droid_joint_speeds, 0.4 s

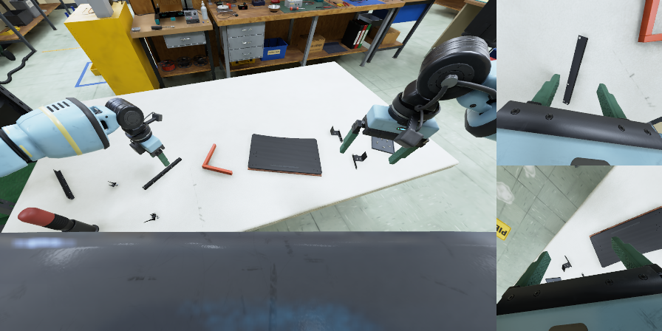R joints 113 65 -85 119 -86 95 -109, 420 -310 1022, 0 0 -100, 29 96 0, 110. L joints 98 51 -95 85 84 -75 1, 533 339 847, -1 -2 -100, -57 -82 2, 67. Torso joints 455. Base. Head 0 56. Camera 155 0 1358, 56 0 -83, 0 -100 0

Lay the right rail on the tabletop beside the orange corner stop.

[0.00, 0.00, 0.00, 0.00, 0.00, 0.00, 0.00, 0.00, -0.08, -0.04, 0.01, -0.22, 0.01, 0.09, -0.26, 0.39, 0.000, 0.000, 0.000, 0.000, 0.00, 0.00]
